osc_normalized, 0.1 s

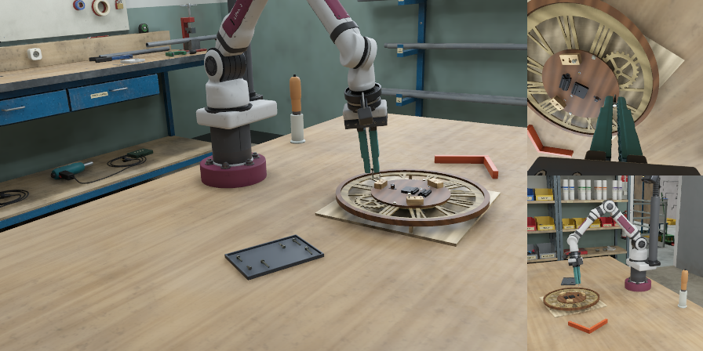R 401 10 94, -2 25 -97, -89 -46 -9, 6. Camera 939 -892 428, -65 69 -31, 74 67 -6

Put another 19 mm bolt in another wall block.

[-0.009, 0.055, -0.012, 0.052, 0.066, -0.046, 1.00]
